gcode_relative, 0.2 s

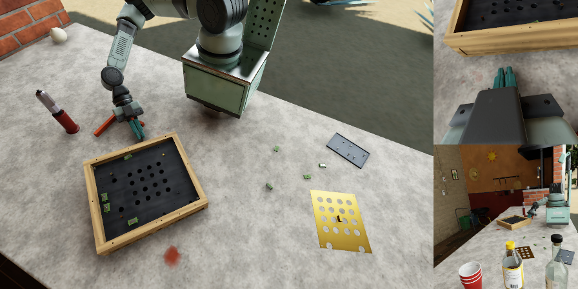R 325 -186 18, 40 68 -61, 86 -51 0, 6. Camera 604 231 644, -51 -19 -84, -44 89 6

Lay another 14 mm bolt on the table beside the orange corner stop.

G91 G1 X0.0 Y-0.1 Z1.0 A0.0 B0.0 C0.0 S0.0
